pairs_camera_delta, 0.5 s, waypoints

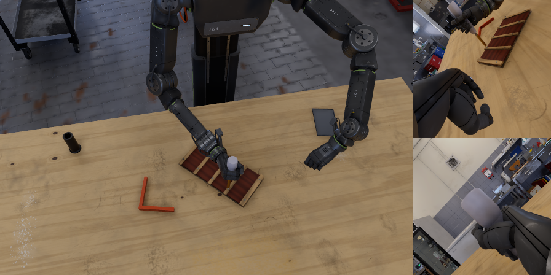R 134 122 1130, 93 26 -24, -36 70 -62, 0, tips 30 55 86, 17 30 59, 4 29 59, -7 26 56, -17 25 54. L 391 95 1227, -1 55 84, 90 -36 24, 4, tips 15 -27 90, 15 -52 92, 5 -36 62, -9 -34 56, -18 -33 50. Base. Camera 1200, 1 -55 -84

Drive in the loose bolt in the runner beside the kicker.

R: position x=-1 y=+4 z=+4 rotation rx=+0.2 ry=+0.5 rz=-0.3 thumb thumb_x=-2 thumb_y=+5 thumb_z=-4 index index_x=+1 index_y=+9 index_z=-13 middle middle_x=+0 middle_y=+9 middle_z=-12 ring ring_x=-1 ring_y=+11 ring_z=-14 little little_x=+0 little_y=+8 little_z=-15 | L: position x=+0 y=+0 z=+0 grip=+1 thumb thumb_x=+0 thumb_y=+0 thumb_z=+0 middle middle_x=+0 middle_y=+0 middle_z=+0 little little_x=+0 little_y=+0 little_z=+0 | base forward=+0 left=+0 turn_left=+0.0
